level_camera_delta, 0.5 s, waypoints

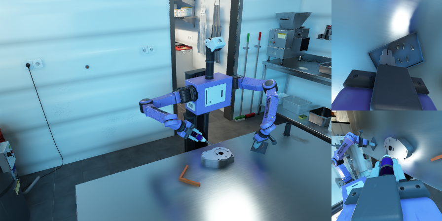R 152 722 1141, 74 64 19, -55 74 -38, 35. L 593 944 1330, -15 94 30, 90 0 43, 2. Base. Camera 964, -2 43 90, 100 5 0

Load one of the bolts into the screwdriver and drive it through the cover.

R500499500500500500490 L497480500498492499498 B500500500
